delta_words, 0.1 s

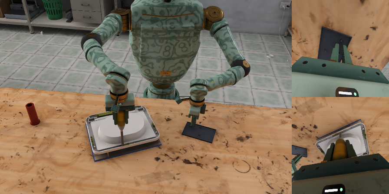R -100 742 824, 0 100 0, -99 0 -14, 33. L 234 902 989, 0 100 0, 31 0 95, 11. Base. Camera 937, 0 60 80, 100 0 0

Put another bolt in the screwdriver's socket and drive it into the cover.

R right 1 tipaway 0 close 33 L right 0 B500500500
